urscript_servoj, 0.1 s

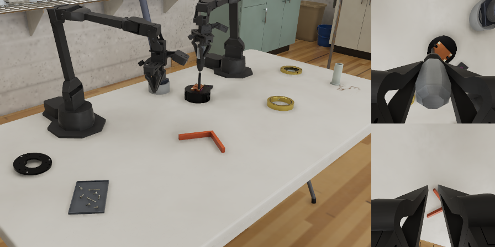R joints 31 -7 105 0 82 0, 332 -303 190, 0 1 -100, -52 85 1, 16. L joints 70 15 74 0 89 -43, 210 51 204, 2 -4 -100, -92 39 -3, 33. Camera 1310 -1138 703, -63 63 -45, 70 71 2
servoj([0.5460, -0.1260, 1.8276, 0.0052, 1.4386, -0.0059]) # right
rq_move(194) # right
servoj([1.2288, 0.2676, 1.2846, -0.0064, 1.5505, -0.7476]) # left
rq_move(127) # left

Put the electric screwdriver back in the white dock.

rq_move(195) # right
servoj([1.2319, 0.2691, 1.2494, -0.0089, 1.5844, -0.7463]) # left
rq_move(144) # left
